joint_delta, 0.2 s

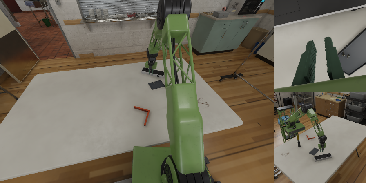R joints -6 48 96 -5 38 26, 902 83 49, -1 -4 -100, -28 -96 5, 18. Torso joints 587. Base. Head 2 48. Camera 19 197 746, 67 2 -74, 3 -100 0

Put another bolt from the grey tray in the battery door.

R506489533503476353500 B500500500
